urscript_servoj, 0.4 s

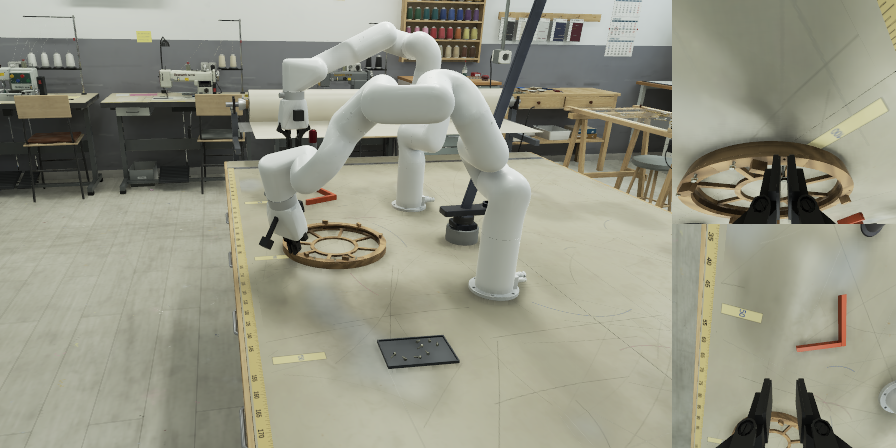R joints 27 -12 -39 126 -8 63 68, 469 -431 231, 0 0 -100, -97 -25 0, 24. L joints 6 32 15 105 15 52 52, 542 90 58, -22 -28 -93, 69 -72 5, 6. Camera 728 1462 645, -20 -91 -35, -98 21 2
servoj([0.4781, -0.2088, -0.6781, 2.2057, -0.1433, 1.1017, 1.1890]) # right
rq_move(186) # right
servoj([0.1118, 0.5500, 0.2587, 1.8337, 0.2702, 0.9117, 0.9154]) # left
rq_move(237) # left

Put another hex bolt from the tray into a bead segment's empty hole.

servoj([0.1150, 0.5614, 0.2579, 1.8296, 0.2692, 0.9040, 0.9155]) # left
rq_move(254) # left
